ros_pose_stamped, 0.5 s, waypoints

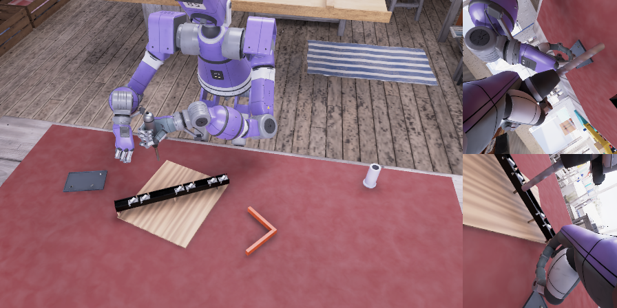R 533 -244 88, 24 -32 -92, 80 60 0, 0, tips 18 39 106, 20 51 108, 7 45 64, -10 42 57. L 583 -129 234, 89 -42 -17, 44 89 9, 0, tips 36 -65 102, 20 -36 70, 5 -35 69, -9 -32 65. Base. Camera 1408 366 1082, -70 -16 -70, -21 98 -1
right_pose: {position: {x: 0.5331, y: -0.2436, z: 0.0881}, orientation: {x: 0.437, y: 0.876, z: -0.090, w: 0.181}}
right_gripper: {position: 0.0000}
right_thumb: {thumb_x: 0.0178, thumb_y: 0.0388, thumb_z: 0.1062}
right_index: {index_x: 0.0199, index_y: 0.0513, index_z: 0.1080}
right_middle: {middle_x: 0.0068, middle_y: 0.0445, middle_z: 0.0643}
right_ring: {ring_x: -0.0098, ring_y: 0.0424, ring_z: 0.0569}
left_pose: {position: {x: 0.5827, y: -0.1286, z: 0.2344}, orientation: {x: 0.205, y: 0.738, z: -0.111, w: 0.633}}
left_gripper: {position: 0.0000}
left_thumb: {thumb_x: 0.0362, thumb_y: -0.0654, thumb_z: 0.1017}
left_index: {index_x: 0.0199, index_y: -0.0360, index_z: 0.0702}
left_middle: {middle_x: 0.0055, middle_y: -0.0351, middle_z: 0.0692}
left_ring: {ring_x: -0.0090, ring_y: -0.0316, ring_z: 0.0646}
base: {forward: 0.0000, left: 0.0000, turn_left: 0.000}

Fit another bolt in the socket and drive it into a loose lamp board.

right_pose: {position: {x: 0.5148, y: -0.2066, z: 0.0831}, orientation: {x: 0.197, y: 0.927, z: -0.063, w: 0.312}}
right_thumb: {thumb_x: 0.0182, thumb_y: 0.0422, thumb_z: 0.1047}
right_index: {index_x: 0.0200, index_y: 0.0482, index_z: 0.1054}
right_middle: {middle_x: 0.0068, middle_y: 0.0446, middle_z: 0.0651}
right_ring: {ring_x: -0.0098, ring_y: 0.0416, ring_z: 0.0576}
left_pose: {position: {x: 0.5828, y: -0.1288, z: 0.2347}, orientation: {x: 0.206, y: 0.739, z: -0.111, w: 0.631}}
left_thumb: {thumb_x: 0.0340, thumb_y: -0.0714, thumb_z: 0.0986}
left_index: {index_x: 0.0217, index_y: -0.0439, index_z: 0.0562}
left_middle: {middle_x: 0.0060, middle_y: -0.0431, middle_z: 0.0582}
left_ring: {ring_x: -0.0101, ring_y: -0.0426, ring_z: 0.0526}
base: {forward: 0.0000, left: -0.0001, turn_left: 0.000}
